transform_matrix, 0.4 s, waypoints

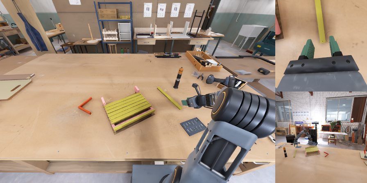R 531 -182 863, 63 33 -71, 47 -88 0, 46. Base. Camera 25 167 1383, 76 1 -65, 1 -100 0
matrix: 0.626 0.466 0.625 0.531 0.328 -0.885 0.332 -0.182 0.708 -0.003 -0.706 0.863; gripper: 0.046
base: 0.000 0.000 0.000

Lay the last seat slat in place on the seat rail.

matrix: 0.792 0.574 0.209 0.620 0.497 -0.805 0.325 -0.133 0.354 -0.154 -0.922 0.829
